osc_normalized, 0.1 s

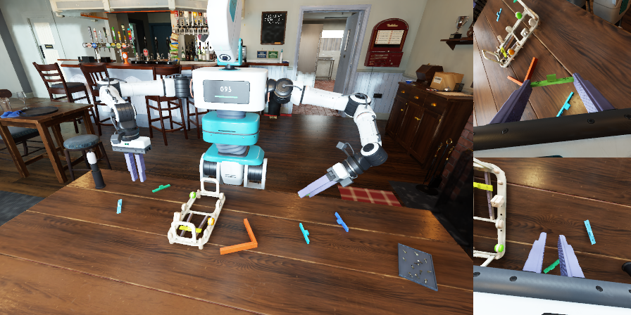R 440 -283 179, 0 0 -100, 1 -100 0, 24. L 374 360 151, -1 -71 -71, -76 46 -45, 85. Base. Camera 1105 233 644, -88 -17 -45, -19 98 1

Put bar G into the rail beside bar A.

[0.008, 0.119, 0.013, 0.072, 0.015, -0.139, 0.62, 0.029, -0.144, -0.001, -0.008, 0.067, 0.069, -0.16, 0.000, 0.000, 0.000]
